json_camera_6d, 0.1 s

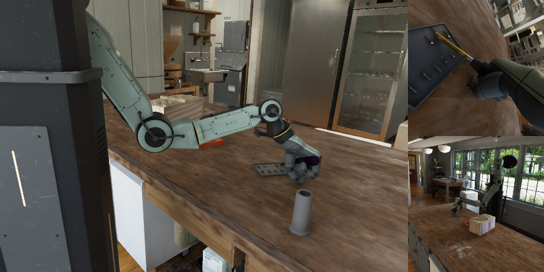R 307 159 854, 0 100 -7, 97 2 25, 0, tips 44 75 123, 27 48 79, 7 48 79, -13 43 73. Base. Camera 425, 2 -95 -32
{"arm": {"position": [0.307, 0.159, 0.854], "rotation": [-0.249, 0.070, 0.966, 0.969, 0.018, 0.248], "gripper": 0.000, "thumb": [0.044, 0.075, 0.123], "index": [0.027, 0.048, 0.079], "middle": [0.007, 0.048, 0.079], "ring": [-0.013, 0.043, 0.073]}, "base": [0.000, 0.000, 0.000]}

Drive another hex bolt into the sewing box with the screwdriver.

{"arm": {"position": [0.307, 0.159, 0.856], "rotation": [-0.253, 0.072, 0.965, 0.967, 0.022, 0.252], "gripper": 0.000, "thumb": [0.043, 0.078, 0.122], "index": [0.028, 0.056, 0.069], "middle": [0.007, 0.055, 0.070], "ring": [-0.014, 0.051, 0.066]}, "base": [0.000, 0.000, 0.000]}
